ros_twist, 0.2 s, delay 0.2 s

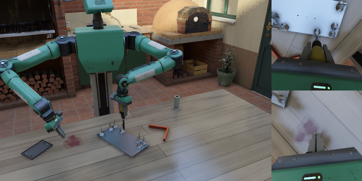R 558 -296 837, 12 43 -90, 90 -42 -8, 2. L 510 67 903, 1 -2 -100, -86 -52 0, 34. Base. Camera 1768 -149 1637, -88 21 -42, 24 97 -2

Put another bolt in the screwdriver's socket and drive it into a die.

right_twist: {linear: {x: 0.065, y: 0.182, z: 0.049}, angular: {x: 0.51, y: -0.34, z: 0.27}}
right_gripper: {position: 0.000}
left_twist: {linear: {x: 0.003, y: -0.003, z: -0.004}, angular: {x: 0.00, y: 0.00, z: 0.00}}
left_gripper: {position: 0.000}
cmd_vel: {linear: {x: 0.000, y: 0.000}, angular: {z: 0.00}}
